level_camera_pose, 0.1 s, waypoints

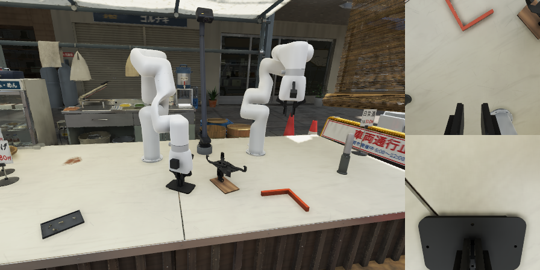R -90 458 803, 0 100 0, 91 0 -42, 5. L 389 151 892, 0 100 0, -94 0 33, 20. Camera 491, 0 29 96, 100 -2 0
R477614451500600500591500458005 L597538473500600500406500533020

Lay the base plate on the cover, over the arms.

R477611451501600500591500458000
